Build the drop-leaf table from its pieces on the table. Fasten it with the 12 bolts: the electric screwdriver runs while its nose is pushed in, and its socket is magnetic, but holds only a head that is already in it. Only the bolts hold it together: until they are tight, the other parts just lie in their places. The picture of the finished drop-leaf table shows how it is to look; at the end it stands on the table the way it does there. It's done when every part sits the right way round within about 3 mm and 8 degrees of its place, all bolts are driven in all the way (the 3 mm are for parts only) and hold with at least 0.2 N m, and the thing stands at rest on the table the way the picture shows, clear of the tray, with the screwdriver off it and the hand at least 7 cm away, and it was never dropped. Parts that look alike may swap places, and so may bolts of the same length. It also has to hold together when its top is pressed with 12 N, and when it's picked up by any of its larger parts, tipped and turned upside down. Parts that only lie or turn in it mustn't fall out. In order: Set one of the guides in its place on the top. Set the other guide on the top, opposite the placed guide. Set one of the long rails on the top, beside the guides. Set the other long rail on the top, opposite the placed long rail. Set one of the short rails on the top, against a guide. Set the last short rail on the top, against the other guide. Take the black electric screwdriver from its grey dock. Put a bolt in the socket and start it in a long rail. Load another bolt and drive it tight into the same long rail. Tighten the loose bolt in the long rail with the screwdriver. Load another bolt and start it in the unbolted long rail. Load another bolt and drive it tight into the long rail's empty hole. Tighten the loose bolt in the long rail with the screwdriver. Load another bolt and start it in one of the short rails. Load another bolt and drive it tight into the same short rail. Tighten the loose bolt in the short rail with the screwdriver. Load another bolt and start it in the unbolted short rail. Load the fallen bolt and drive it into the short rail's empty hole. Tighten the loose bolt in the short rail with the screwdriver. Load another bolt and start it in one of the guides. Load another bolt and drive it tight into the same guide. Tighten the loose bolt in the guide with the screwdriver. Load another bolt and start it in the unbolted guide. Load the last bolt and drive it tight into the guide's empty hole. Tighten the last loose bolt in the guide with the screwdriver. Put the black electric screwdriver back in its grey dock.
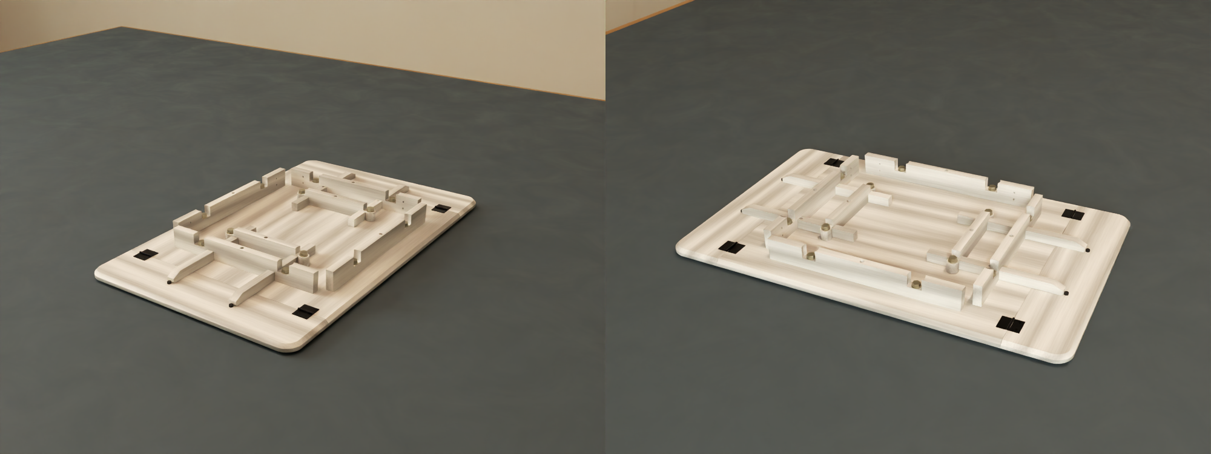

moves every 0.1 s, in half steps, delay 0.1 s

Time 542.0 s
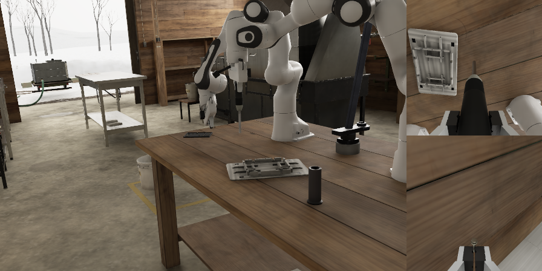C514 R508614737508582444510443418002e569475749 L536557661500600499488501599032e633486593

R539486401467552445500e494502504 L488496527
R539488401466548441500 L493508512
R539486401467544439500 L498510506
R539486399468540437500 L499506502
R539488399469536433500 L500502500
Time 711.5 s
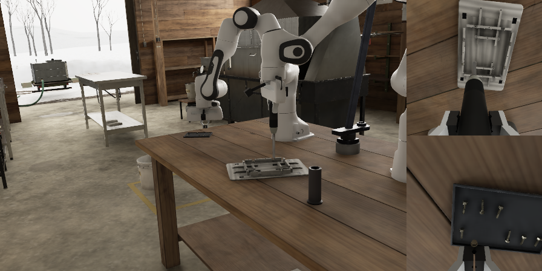C514 R499623779500600494400500506002e561481755 L563572610498600499489501599032e667469581

R529484404462494494500 L460472579
R531486398460494494500 L460472579
R532486397459494496500e522488491 L458472578
R534486395459494496500 L458470578
R532486397458496497500 L460472579
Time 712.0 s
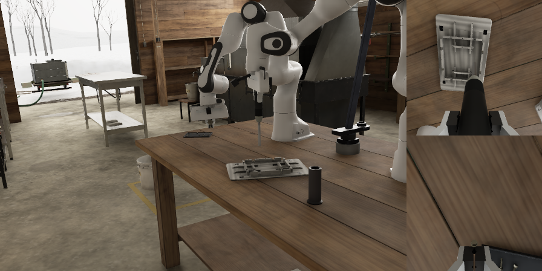C514 R507618754504593463400505500002e569476752 L552564631498600499489501599032e655473583

R532488397458496497500 L461474577
R532486401458496497500 L461472577
R532486401460494498500 L459470576
R530486400460496498500 L461472577
R531486398458496497500 L464476574499500502500
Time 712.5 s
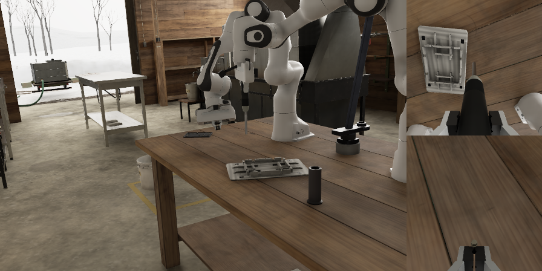C514 R515614728508574433400505494002e570475749 L541557652498600499489501599032e641480589

R531484398458496499500e480512518 L468484565
R531484398458496499500 L472494552
R531484398458498499500 L481506534
R531486398460498498500 L490512520
R532486401460498500500 L497512509
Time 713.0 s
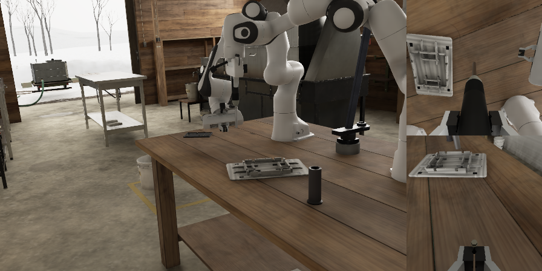C514 R524610701511546412401502489002e565478752 L533554667498600498489502599032e630489596

R532486403461498501500e450540537 L499508502
R528488406467498498500
R523492415475500499500
R517498430483500500500
R511502447
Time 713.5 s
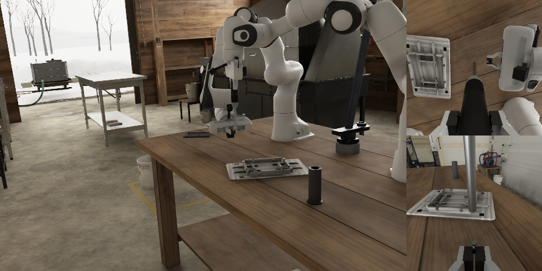C514 R531607676512517402401499487002e553488759 L533556668497600499489501599032e630490596

R507504464
R504502478
hold
hold
hold
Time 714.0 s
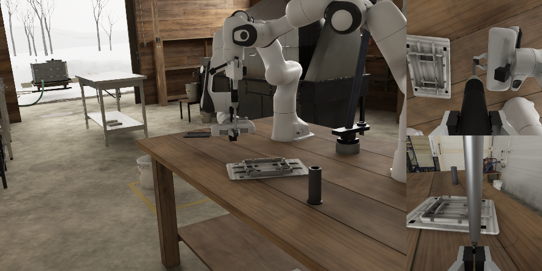C514 R533607667512513402401498487002e548491758 L533556668497600499489501599032e630490596

R500500500498500499500
hold
hold
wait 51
L500502500
L500506500
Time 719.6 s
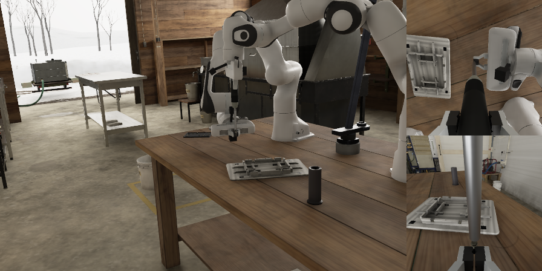C514 R533607667512513402401499487002e548492758 L533556668497600499489501599032e630490596

L501508498
L501504498
L500500500
hold
hold
hold
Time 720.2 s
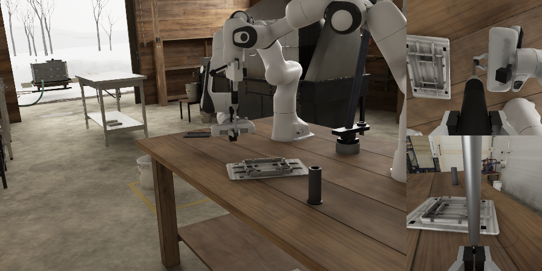C514 R533607667512513402401499487002e548492758 L533558668497600499489501599032e630490596

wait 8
L500502500
L500508500
L500514500
L500518500
L500518500
L500514500
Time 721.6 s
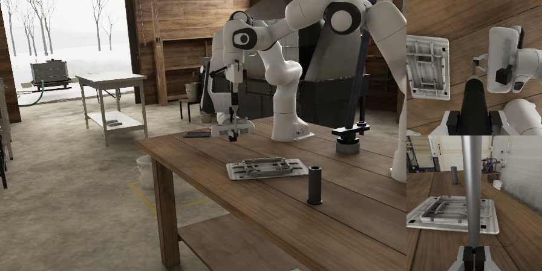C514 R533608667512513402401499487002e547492758 L533560668497600498489501599032e629490596

hold
hold
L502500501
L502492501
L502492501
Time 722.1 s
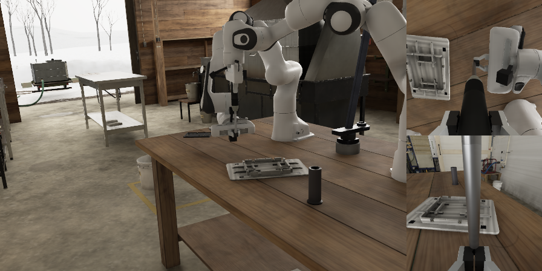C514 R533608667512513402401499487002e547492759 L533560668497600498489502599032e629491597

L500494500
hold
hold
hold
hold
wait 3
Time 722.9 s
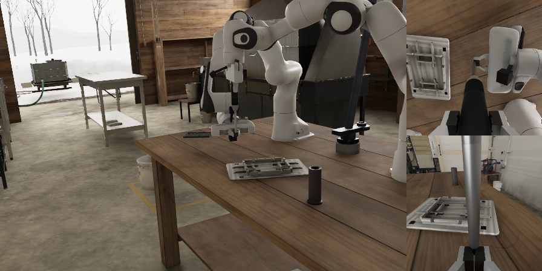C514 R533607667512512402401499487001e548491758 L533559668497600498489501599032e629490596

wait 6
R500502500502500501514
R500502500502500501513
R500502500500500500500
hold
hold
hold
hold
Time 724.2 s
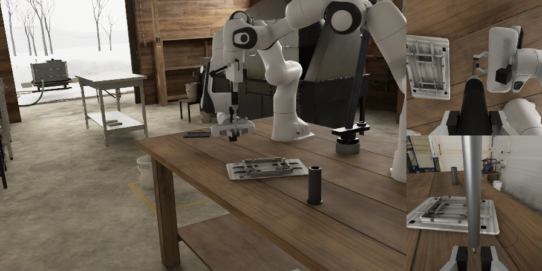C514 R533608667512513402401498487014e547492758 L533559668497600499489501599032e629490596

L500494500
R501498503 L500488500
R500498511 L500480500
R499496521 L500474500
R493496536502500501500e519488511 L500472500
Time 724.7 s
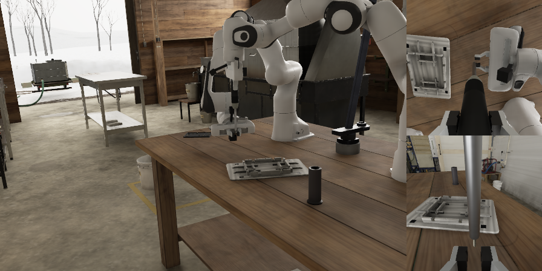C514 R533607669512513402401498487014e548491759 L533556668497600498489501599032e630490596

R488496549506500500495 L500478500
R480500561513500500500 L500486500
R474504571519500501500
R465508583526500499500 L502498490
R459510589532502499500 L505504474
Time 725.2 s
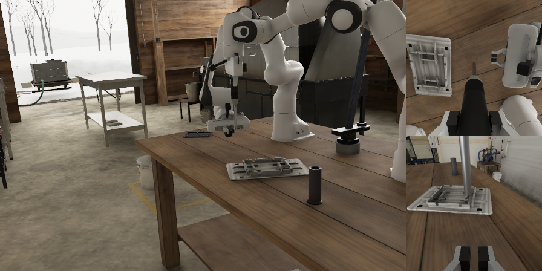C514 R528607684512524404401500488009e556485758 L533553668497600499489501599032e630489596

R457512588533502502500 L510510450
R459512589533502502500 L514516433
R459512589534502500500 L517518414
R459512589536502501500 L521520403
R459512589536502501500 L522522399501500498500
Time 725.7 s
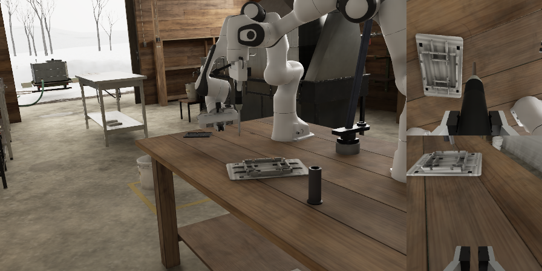C514 R517610708510552415401503490009e565478753 L536557652497600499490501599032e637483590

R459512589535502502500e512494502 L522522399
R456512590535502502500 L524522400
R456512590535502502500 L523522402
R455512592535504502500 L522524401
R457512593535504502500 L522524401
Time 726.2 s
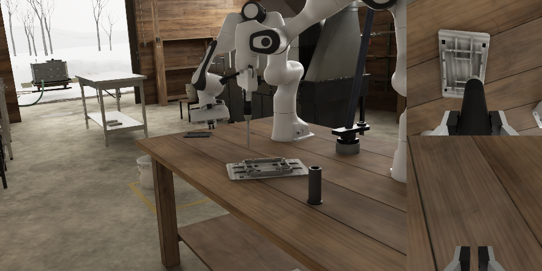C514 R506613733508576435400505493009e567477753 L542563625497600500490500599032e649475582

R458512591535504502500 L521524403
R458512591537504503500 L521524408
R459512589537504503500 L516528421
R459510589535504502500 L511530442
R456510590535504504500 L508532467
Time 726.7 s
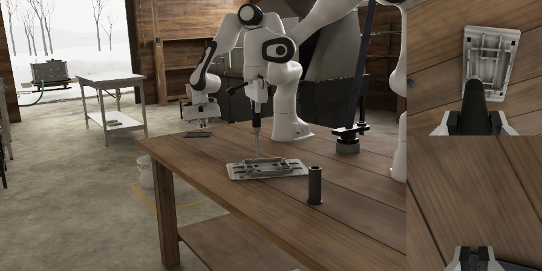C514 R495616757505592462400505499009e564479755 L547571601498600500490500599032e656472578

R455510592537504505500 L505530487
R456512590535504504500e474518512 L501524496
R459512587533504504500 L499514497
R466520575528502504500 L500506500
R473526556524502505500
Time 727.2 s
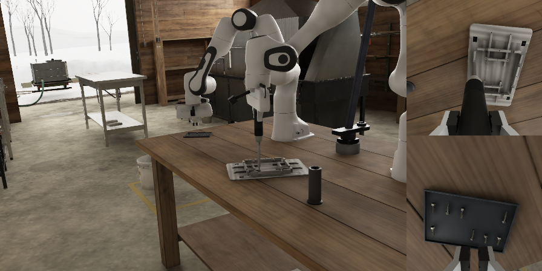C514 R484619781501600491400502504009e558483758 L548577598498600499490501599032e654473577

R483532534516502504500
R490532515
R496528505504500501500
R500520500
R499510497
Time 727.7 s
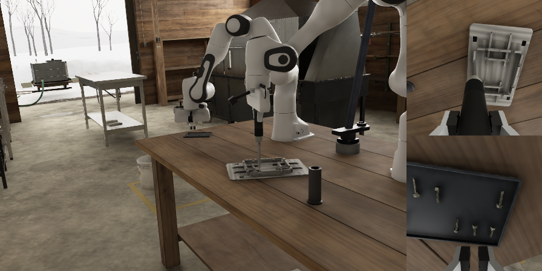C514 R481626788499600500400499505009e551489759 L548577598498600499490501599032e654473577

hold
R500500500
hold
hold
hold
hold
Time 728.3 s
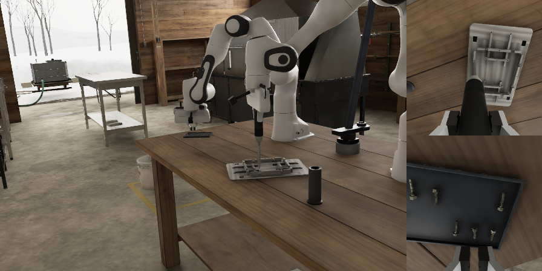C514 R481627788499600500400499505009e550490759 L548577598498600499490501599032e654473577

hold
hold
hold
hold
hold
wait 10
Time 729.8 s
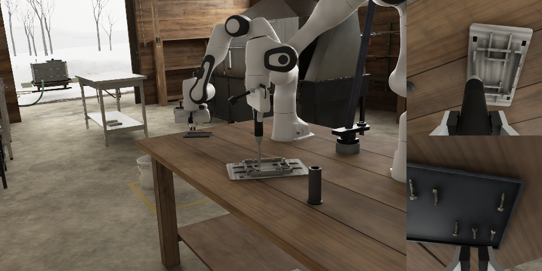C514 R481627788499600500400499505009e550490759 L548577598498600499490501599032e654473577

hold
hold
hold
hold
hold
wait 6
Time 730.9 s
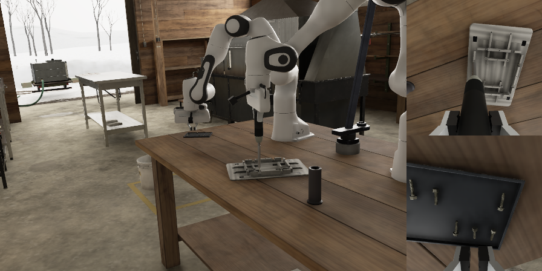C514 R481627788499600500400499505009e550490759 L548577598498600499490501599032e654473577

hold
hold
hold
hold
hold
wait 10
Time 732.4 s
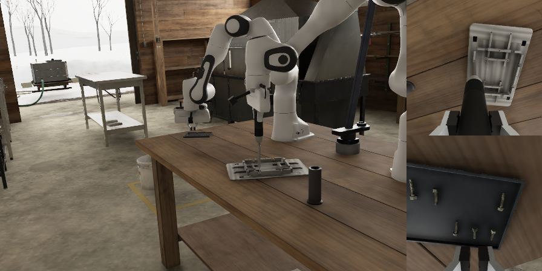C514 R481627788499600500400499505009e550490759 L548577598498600499490501599032e654473577

hold
L500504500
L498508499
L501506498
L500500500
L500498500
hold
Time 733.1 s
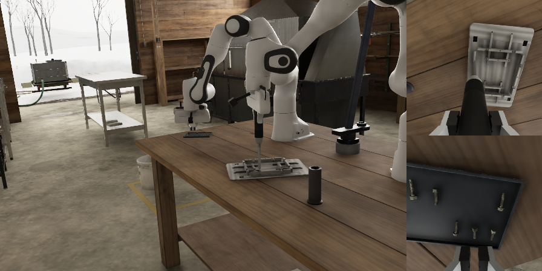C514 R481627788499600500400499505009e550490759 L548579598498600499490501599032e653473577

hold
hold
hold
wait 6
L500502500
L500506500
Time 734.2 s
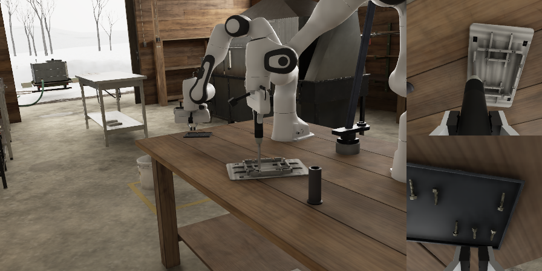C514 R481627788499600500400499505009e550490759 L548579598498600499490501599032e653473577

L500506500
L500504500
L500504500
L500506500
L500506500
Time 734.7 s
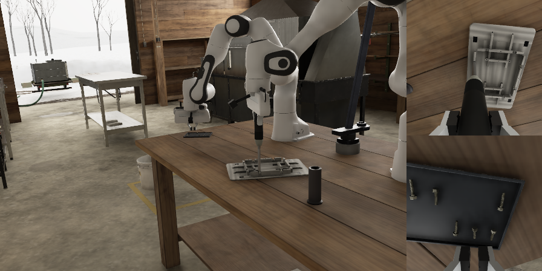C514 R481627788499600500400499505009e550490759 L548581598498600499490501599032e652473577

L500504500
L500502500
L500502500
hold
hold
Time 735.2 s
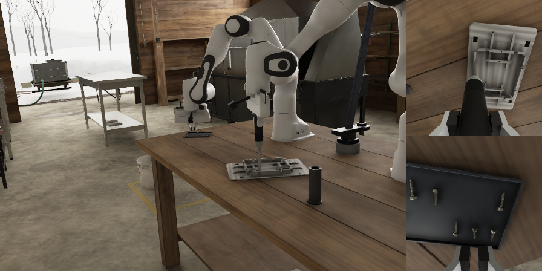C514 R481627788499600500400499505009e550490759 L548582598498600499490501599032e651473577

hold
hold
hold
hold
hold
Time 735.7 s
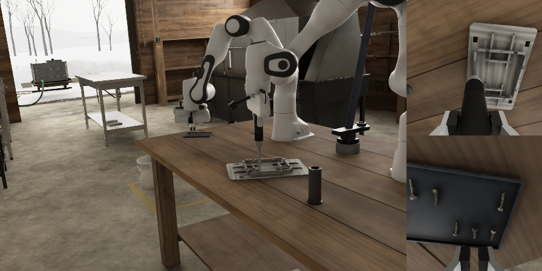C514 R481627788499600500400499505009e550490759 L548582598498600499490501599032e651473577

hold
hold
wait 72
R500504500 L500502500
R499512497 L500504500
R499518497 L500506500
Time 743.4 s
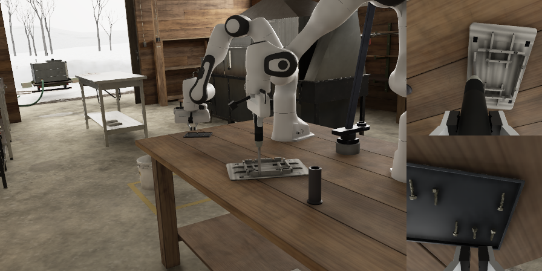C514 R481627788499600500400499505009e550490759 L548582598498600499490501599032e651473577

R501518498500502500500 L500508500
R502514501 L500508500
R500508500
R497504501
R500504500
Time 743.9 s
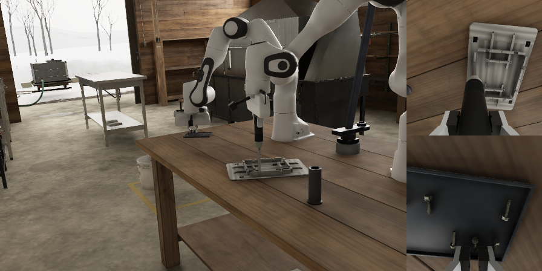C514 R481631788499600500400499506009e548492760 L548582598498600499490501599032e651474577

hold
R500502500 L500506500
R500502500
hold
hold
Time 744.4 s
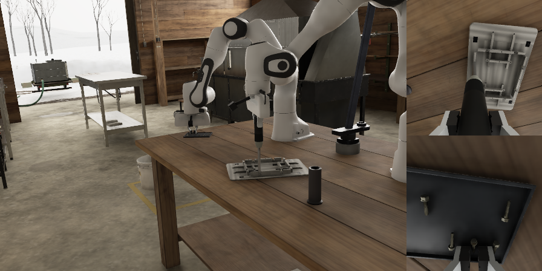C514 R480632788499600500400499506009e547493760 L548582598498600499490501599032e651474577

hold
L500504500
L501498498
L501496498
L500500500500500500500
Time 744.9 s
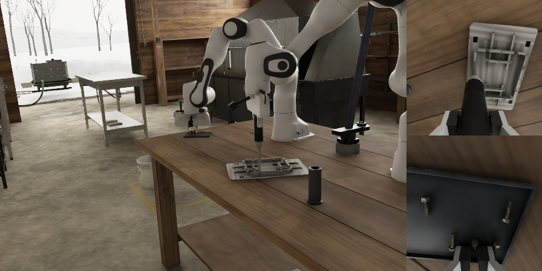C514 R481632788499600500400499506009e547493760 L548582598498600499490501599032e651474577

hold
L500500500
hold
hold
hold
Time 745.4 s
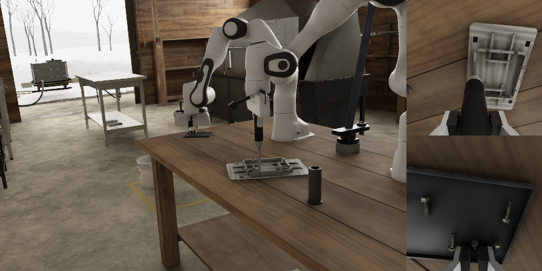C514 R481632788499600500400499506009e547493760 L548582598498600499490500599032e651474577

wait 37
R500500500498500499491
L500502500
L500506500
L500508500
L500508500
L500508500
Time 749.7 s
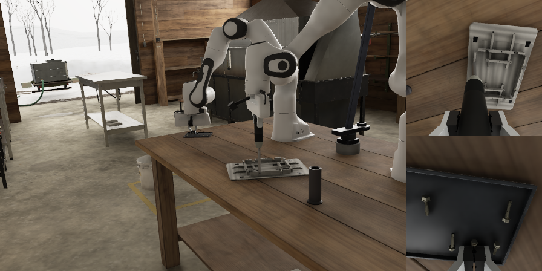C514 R481632788499600499400500506002e547493760 L548582598498600499490501599032e651474577

hold
hold
hold
hold
hold
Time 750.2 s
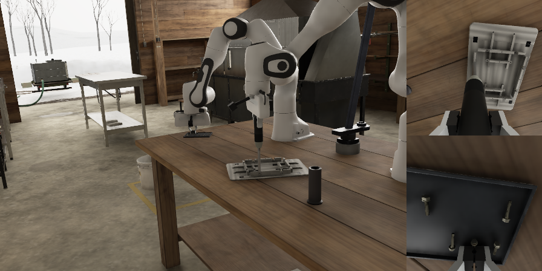C514 R480632788499600499400499506002e547493760 L548583598498600499490501599032e650474577

hold
hold
L502508501
hold
hold
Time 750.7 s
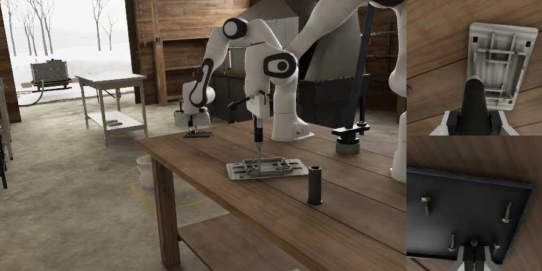C514 R480632788499600499400499506002e547493760 L548583598498600499489501599032e650474577

hold
hold
hold
hold
L500508500
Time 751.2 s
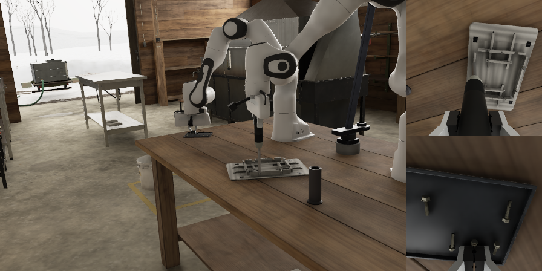C514 R480632788499600499400499506002e547493760 L548583598498600499490501599032e650474577

hold
hold
hold
hold
hold
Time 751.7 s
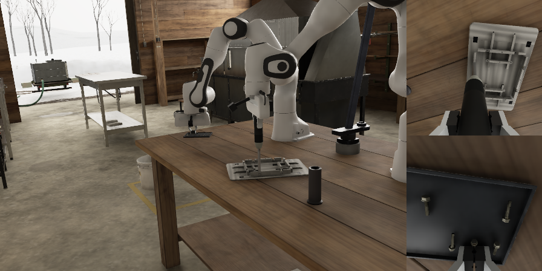C514 R480632788499600499400499506002e547493760 L548583598498600499490501599032e650474577

L503508499
hold
L500508500
hold
hold
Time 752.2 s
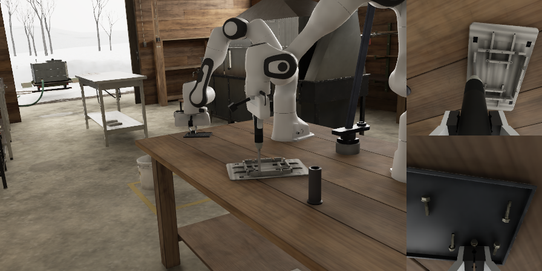C514 R480632788499600499400499506002e547493760 L548583598498600499490501599032e650474577

hold
hold
hold
hold
hold
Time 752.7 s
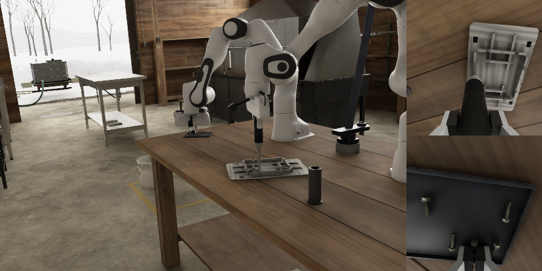C514 R480632788499600499400499506002e547493760 L548584598498600499490501599032e650474577

hold
L503508499
hold
hold
L500508500
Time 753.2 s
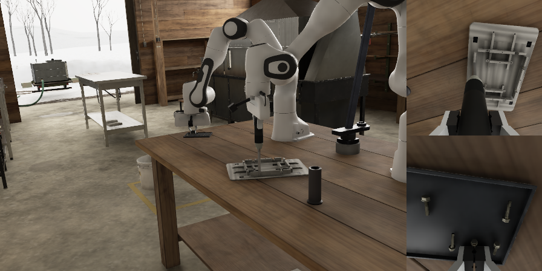C514 R480632788499600499400499506002e547493760 L548584598498600499490501599032e650474577

hold
hold
hold
hold
hold
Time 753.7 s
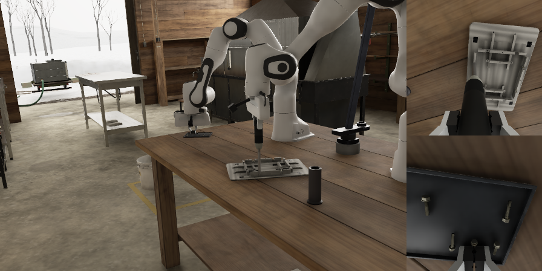C514 R480632788499600499400499506002e547493760 L548584598498600499490501599032e650474577

hold
hold
hold
hold
L502506501
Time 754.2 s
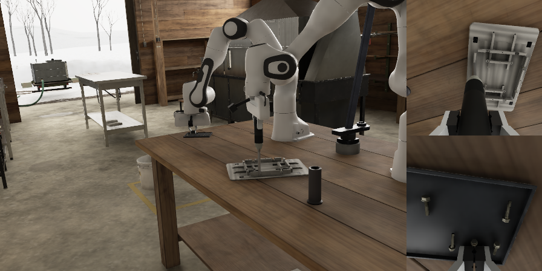C514 R480632788499600499400499506002e547493760 L548584598498600499489501599032e650474577

L502502501
L500496500
hold
L500500500
hold
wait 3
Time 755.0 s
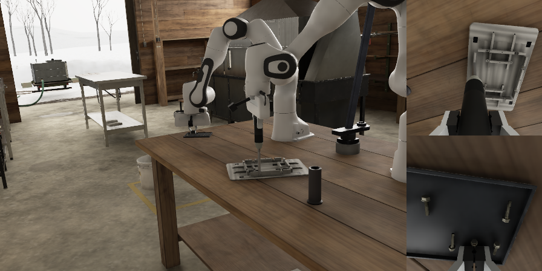C514 R480632788499600499400499506002e547493760 L548583598498600499490501599032e650474577

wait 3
L500500500500498500500
L500498500
L500498500500496500500
L500496500500494500500
L500494500
L498490499500498500500
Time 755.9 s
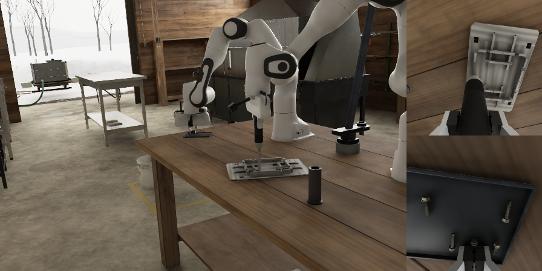C514 R480632788499600499400499506002e547493760 L548583598498600499486501599032e650474577

L498486499500498500500
L500484500
L500488500
L500490500
hold
